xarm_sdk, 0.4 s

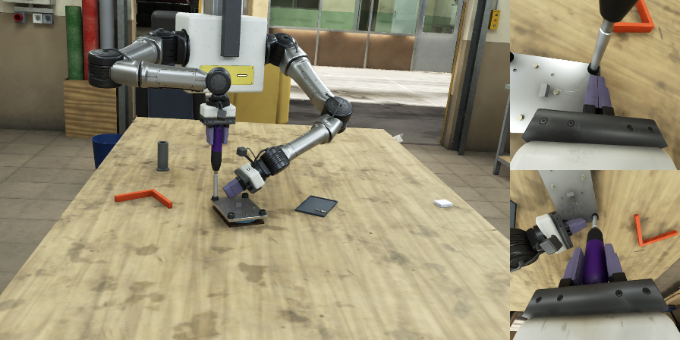R 476 -168 221, 1 1 -100, -4 -100 -1, 32. L 475 -121 51, -3 -85 -53, -100 4 0, 0. Base. Camera 1943 -690 633, -87 39 -31, 39 92 6
right.set_servo_cartesian([476.4, -167.7, 220.7, -179.5, -0.3, -2.3])
right.set_gripper_position(288)
left.set_servo_cartesian([475.3, -120.5, 51.1, 180.0, -58.2, -92.1])
left.set_gripper_position(0)
base.move(0.0, 0.0, 0.0)

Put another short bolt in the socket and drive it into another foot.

right.set_servo_cartesian([475.6, -168.3, 246.9, -179.6, -0.3, -2.3])
right.set_gripper_position(0)
left.set_servo_cartesian([474.5, -120.2, 48.3, 179.6, -57.8, -91.8])
left.set_gripper_position(41)
base.move(-0.1, -0.1, 0.0)
